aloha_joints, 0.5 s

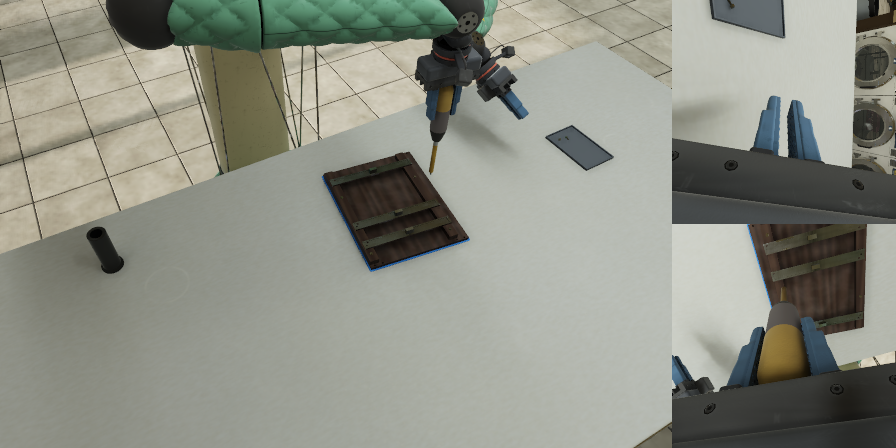R joints 82 15 -93 91 -98 84 -96, 759 129 292, 0 0 -100, -13 -99 0, 35. L joints 16 61 -49 116 -7 -69 -31, 691 445 119, 75 35 -57, 66 -26 71, 9. Torso joints 846. Base. Camera 1433 -460 966, -58 30 -76, 47 88 -1
[0.286, 1.063, -0.862, 2.025, -0.124, -1.203, -0.543, 0.09, 1.429, 0.268, -1.629, 1.591, -1.717, 1.468, -1.672, 0.32, 0.846, 0.000, 0.000, 0.000]

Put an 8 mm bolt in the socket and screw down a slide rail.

[0.289, 1.092, -0.690, 1.918, 0.413, -1.158, -0.285, 0.09, 1.406, 0.423, -1.645, 1.624, -1.735, 1.431, -1.788, 0.23, 0.846, 0.000, 0.000, 0.000]
